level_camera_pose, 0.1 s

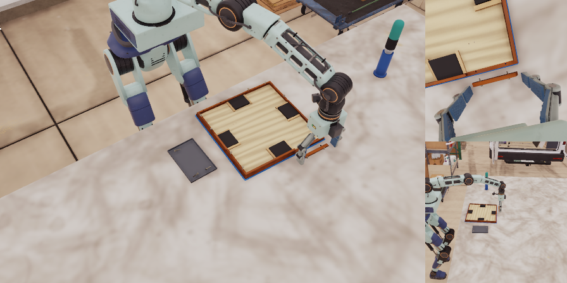R 320 1087 834, 0 100 0, 86 0 51, 124. Base. Camera 1099, -1 78 63, 100 1 0
R580772459500600500586500551124 B500500500

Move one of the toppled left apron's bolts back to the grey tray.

R580771459500600500586500551124
